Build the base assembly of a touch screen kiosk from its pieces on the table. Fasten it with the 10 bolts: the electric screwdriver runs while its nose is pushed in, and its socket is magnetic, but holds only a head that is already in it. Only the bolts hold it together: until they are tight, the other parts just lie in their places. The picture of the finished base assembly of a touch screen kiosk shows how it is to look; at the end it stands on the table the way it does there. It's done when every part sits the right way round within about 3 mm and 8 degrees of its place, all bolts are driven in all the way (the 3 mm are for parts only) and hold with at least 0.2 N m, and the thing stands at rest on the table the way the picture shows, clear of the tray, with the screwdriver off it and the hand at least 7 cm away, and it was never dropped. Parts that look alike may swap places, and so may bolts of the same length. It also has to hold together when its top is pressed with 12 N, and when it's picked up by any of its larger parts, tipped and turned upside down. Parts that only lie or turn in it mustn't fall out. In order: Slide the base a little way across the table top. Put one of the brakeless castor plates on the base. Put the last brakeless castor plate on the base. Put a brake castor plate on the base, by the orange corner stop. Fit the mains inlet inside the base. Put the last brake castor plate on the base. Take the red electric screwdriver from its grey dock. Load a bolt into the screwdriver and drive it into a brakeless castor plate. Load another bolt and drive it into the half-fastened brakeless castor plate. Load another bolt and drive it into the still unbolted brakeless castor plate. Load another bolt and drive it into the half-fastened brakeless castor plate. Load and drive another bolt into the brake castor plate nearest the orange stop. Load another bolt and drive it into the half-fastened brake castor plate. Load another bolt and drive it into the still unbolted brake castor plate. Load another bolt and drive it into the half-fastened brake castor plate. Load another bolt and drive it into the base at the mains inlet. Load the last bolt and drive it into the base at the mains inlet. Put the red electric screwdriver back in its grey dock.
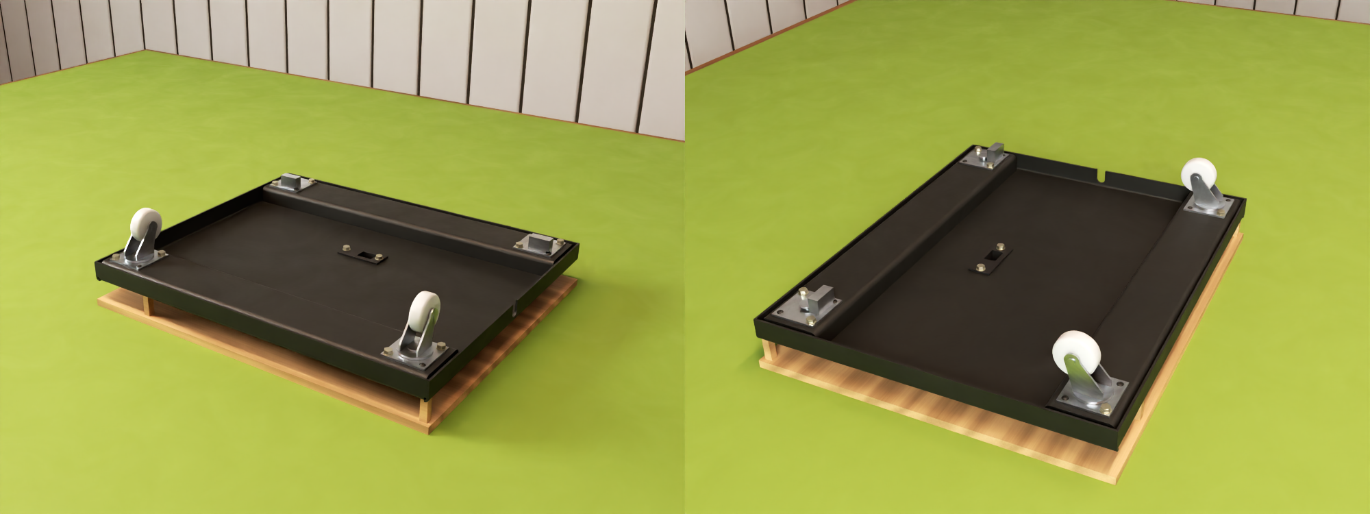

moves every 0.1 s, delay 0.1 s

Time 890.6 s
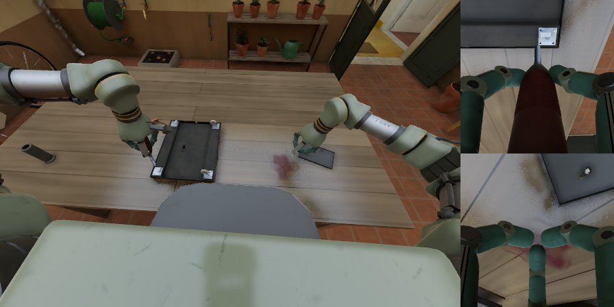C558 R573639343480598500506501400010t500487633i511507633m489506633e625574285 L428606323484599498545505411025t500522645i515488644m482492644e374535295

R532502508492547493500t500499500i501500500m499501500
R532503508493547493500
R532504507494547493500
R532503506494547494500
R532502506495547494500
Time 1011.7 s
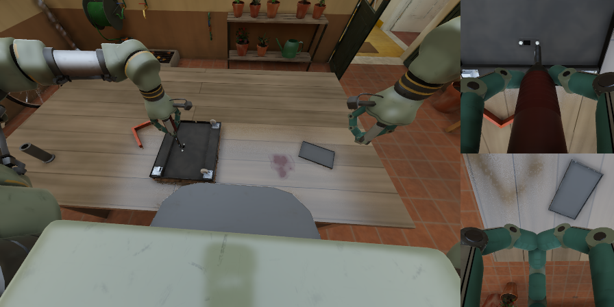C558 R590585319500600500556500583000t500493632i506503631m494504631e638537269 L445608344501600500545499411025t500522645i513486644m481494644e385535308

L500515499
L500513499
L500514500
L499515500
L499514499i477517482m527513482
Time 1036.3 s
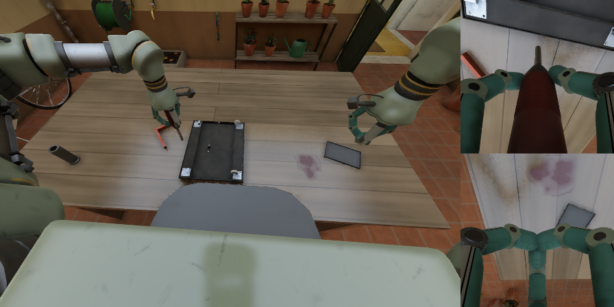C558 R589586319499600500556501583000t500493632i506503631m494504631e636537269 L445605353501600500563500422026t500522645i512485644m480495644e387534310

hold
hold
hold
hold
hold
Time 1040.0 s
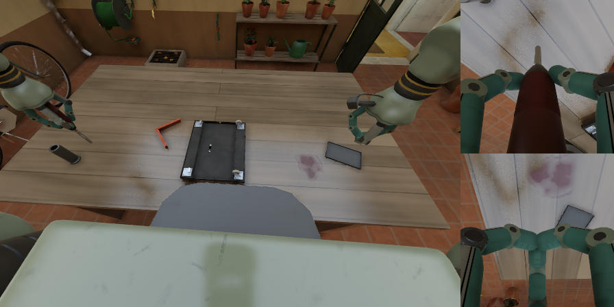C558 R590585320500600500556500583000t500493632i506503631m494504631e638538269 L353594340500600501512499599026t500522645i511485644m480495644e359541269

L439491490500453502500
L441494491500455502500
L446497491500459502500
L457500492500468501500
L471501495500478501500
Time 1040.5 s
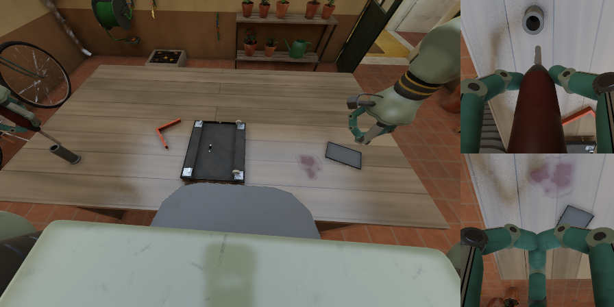C558 R590585320500600500556500583000t500493632i506503631m494504631e638538269 L331592336499600500454499589026t500522645i511485644m480495644e360540272

L485500497500488501500
hold
Lt501479490
Lt501479490
hold
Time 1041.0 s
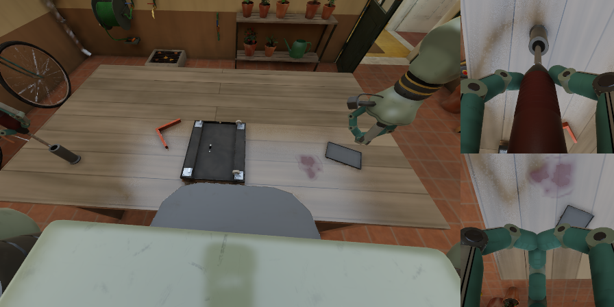C558 R590585319500600500556500583000t500493632i506503631m494504631e638538269 L323593335499600500437499578026t500522645i511485644m480495644e362540276

Lt501480489i477520480
Lt501480489
Lt501480489
Lt501480489
Lt501480489
Lt501480489
Lt501480489
Lt501480489
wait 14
L501500499
L501505499
L501512500
L501519501
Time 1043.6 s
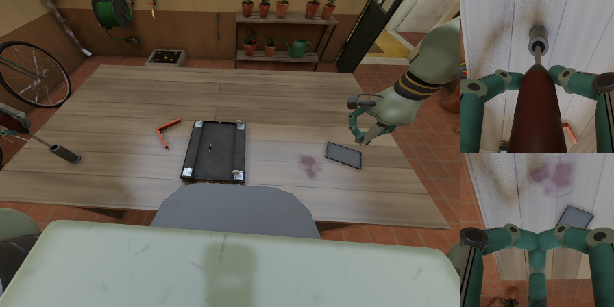C558 R590585320500600500556500583000t500493632i506503631m494504631e638538269 L323594335498600500437499578026t500521645i511484644m480495644e362541276

L501525500
L501530500
L501532499
L501532499
L501530498
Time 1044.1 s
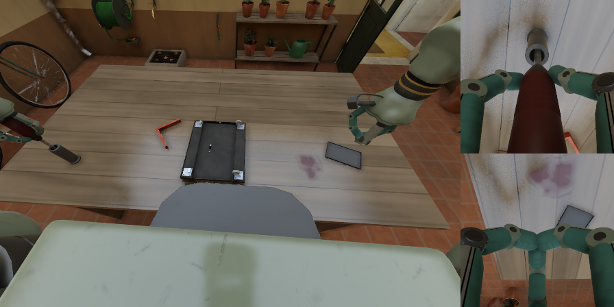C558 R590585320500600500556500583000t500493632i506503631m494504631e638538269 L322606335498600499437499578026t500521645i511484644m480495644e362545276

L502526498500500500500i478521480e503508506
Re499500502 L502520498
L503514499e502504505
L502510499
L502504499
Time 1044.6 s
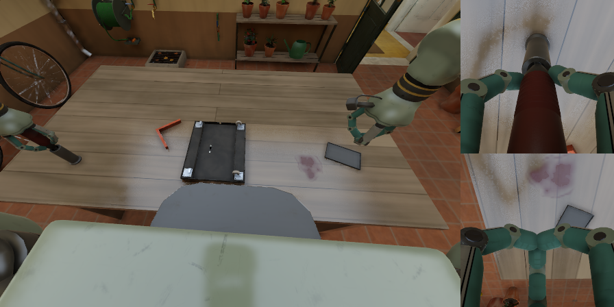C558 R590586319500600500556500583000t500493632i506503631m494504631e638538269 L323618335499600499437500578025t500521645i512485644m480495644e362550277

L502501499
Lt501480490
Lt501480490
Lt501480490
Lt501480490
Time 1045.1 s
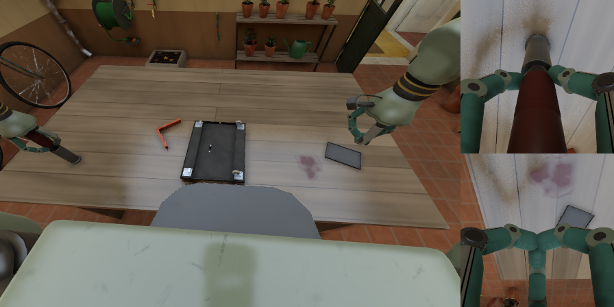C558 R590586320500600500556500583000t500493632i506503631m494504631e638538269 L323620335499600499437500578026t500522645i512484644m480495645e362550278

Lt501480490
Lt501480490
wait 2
Lt501480490
Lt501481490i479520481m526511484
Lt501483491i481519483m524510486
L501498499t501487494i485513489m518507491
Lt500496499i495505497m507503498
Lt500501500i501500500m499500500
Lt500502500i501499500m498499500
Lt500503499i502499499m498499499
Lt500504499i503499499m497499499
Lt500508500i511498500m494493500
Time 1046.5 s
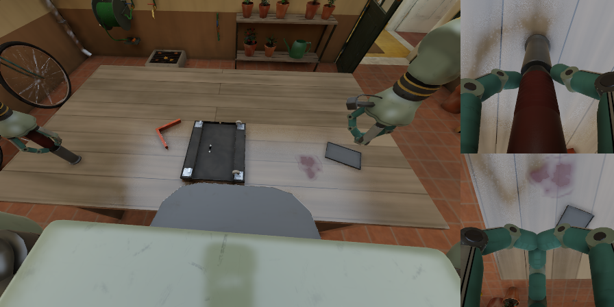C558 R590586320500600500556500583000t500493632i506503631m494504631e638538269 L323620335498600499437500578033t500525645i515482645m477493645e362550278

Lt500507501i514500501m494491501
Li513501502m496492502
Lt500502501i506502501m499496501
Lt500506501i506499501m496496501
L501496499t500510500i507497500m493495500
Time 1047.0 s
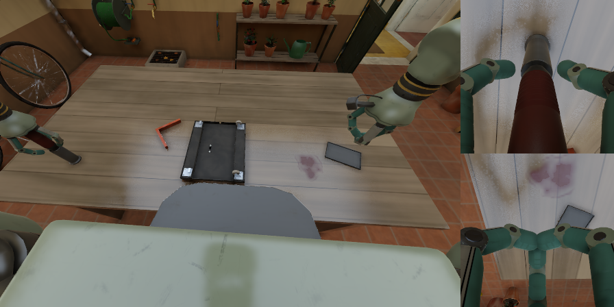C558 R590586320500600500556500583000t500493632i506503631m494504631e638538269 L323620335498600499437500578050t500532646i529482646m471484646e362550278

L501491499t500505500i504498500m496497500
L501481499t500507500i507497500m493496500
L502471499
L502462499
L501457499
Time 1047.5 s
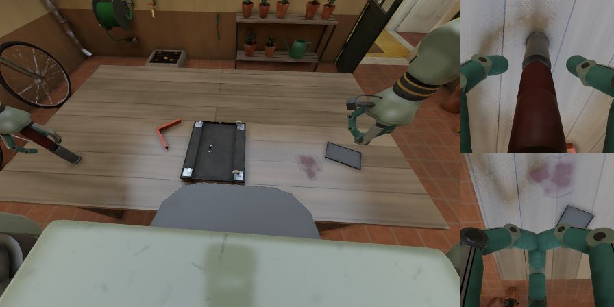C558 R590586320500600500556500583000t500493632i506503631m494504631e638538269 L323614336498600499437499578070t500543646i537479646m463479647e362548277

L501455498
L501457498
L502464498
L502472499
L502483499
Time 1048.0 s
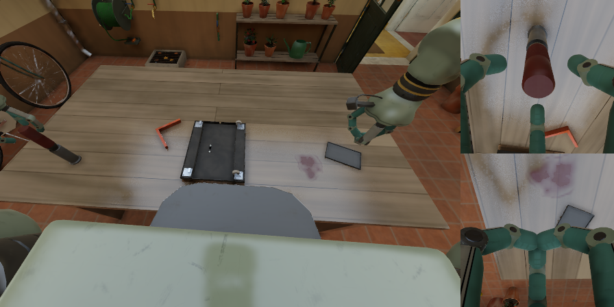C558 R590586320500600500556500583000t500493632i506503631m494504631e638538269 L323597335498600500437499578072t500543646i538478646m462478647e362542276

hold
hold
hold
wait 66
L502496498
Rt500501499i497499498m502498499 L503491498
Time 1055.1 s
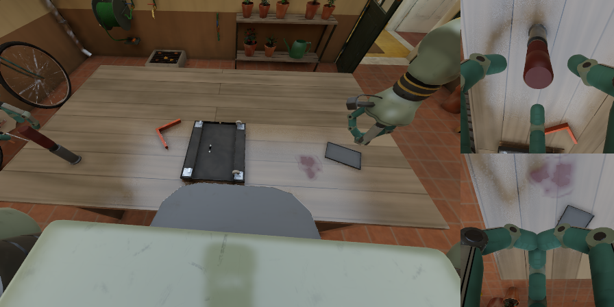C558 R590586320500600500556500583000t500493632i506503631m494504631e638538269 L323595336498600499437500578072t500543646i538478646m462478647e362540277

Rt500494501i504503501m496502501 L506483499
Rt500488501i511506501m489506501 L509474499
Rt500493501i506504501m494504502 L512470499
Rt500488501i511506501m489507501 L511473498
Rt500496500i504503501m496503501 L508480498
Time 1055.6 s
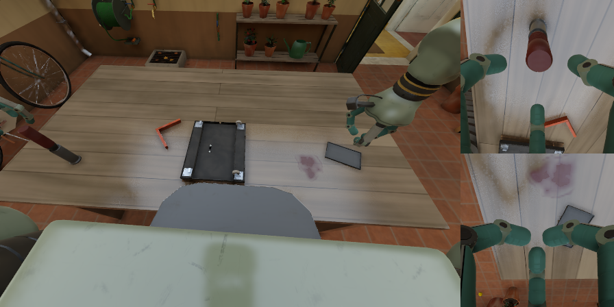C558 R590586320500600500556500583015t500484633i513508632m487508632e638538269 L326587336498600500437499578072t500543646i538478646m462478647e362538276

Rt500489500i511506500m490506500 L504488498
Rt500489501i510506500m490506500
hold
Rt500495500m495503500
Rt500499499
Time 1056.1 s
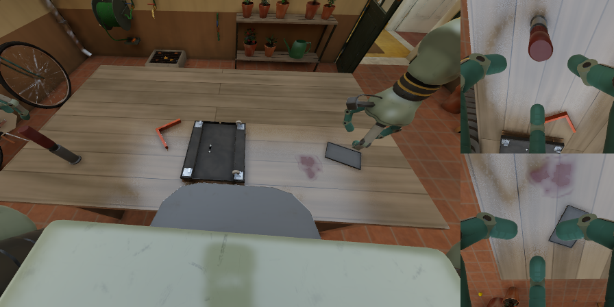C558 R590586320500600500556500583044t500469634i526515633m474515633e638538269 L327584335498600499437499578072t500543646i538478646m462478647e362536275

hold
hold
hold
hold
hold
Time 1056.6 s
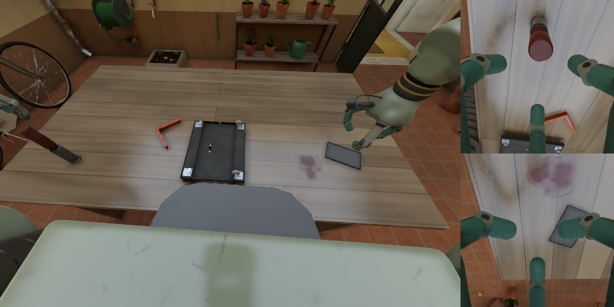C558 R590586320500600500556500583046t500469633i527516633m473516633e638538269 L327584335498600499437500578072t500543646i538478646m462478647e362536275

hold
hold
hold
hold
hold
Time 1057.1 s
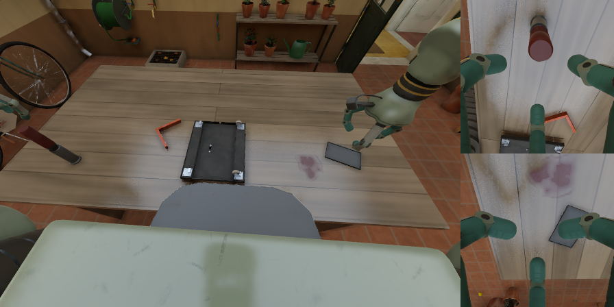C558 R590586320500600500556500583046t500469633i527516633m473516633e638538269 L327584335498600499437500578072t500543646i538478646m462478647e362536275

done
